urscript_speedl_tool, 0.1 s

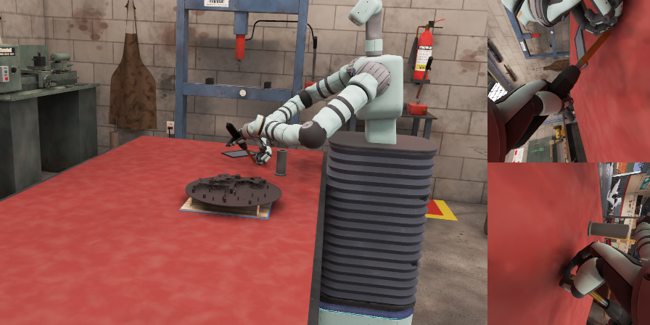R 78 498 1933, -62 75 -21, 44 12 -89, 0, tips 15 34 90, 16 44 91, 6 38 53. L -40 412 1872, -75 65 11, 0 17 -98, 0, tips 20 -58 97, 16 -61 105, 4 -33 103. Base. Camera 501, 1 25 97, 100 -5 0

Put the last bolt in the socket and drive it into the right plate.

speedl(in_tool([0.000, 0.000, 0.000, 0.00, 0.00, 0.00]), a=5) # right
rq_move(255) # right
set_thumb([0.000, 0.000, 0.000]) # right
set_index([0.000, 0.000, 0.000]) # right
set_middle([0.000, 0.000, 0.000]) # right
speedl(in_tool([0.007, -0.006, 0.001, 0.00, 0.00, 0.00]), a=5) # left
rq_move(255) # left
set_thumb([0.000, 0.000, 0.000]) # left
set_index([0.000, 0.000, 0.000]) # left
set_middle([0.000, 0.000, 0.000]) # left
set_base([0.000, 0.000, 0.00])
